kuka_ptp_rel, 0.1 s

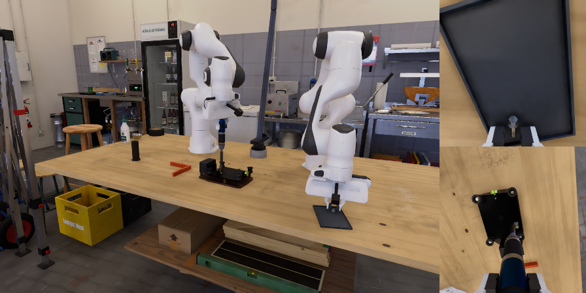R joints -1 4 43 128 -3 49 -31, 460 -5 1014, 1 1 -100, 97 -26 0, 29. L joints -18 27 3 139 -6 15 -185, 525 475 780, 0 0 -100, 9 -100 0, 17. Camera 1516 541 1229, -86 -45 -25, -47 88 0

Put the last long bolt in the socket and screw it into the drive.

R: GRIP(0.0)
L: PTP_REL {A1 -0.09, A2 -0.01, A3 -0.01, A4 0.06, A5 -0.03, A6 -0.07, A7 -0.05}
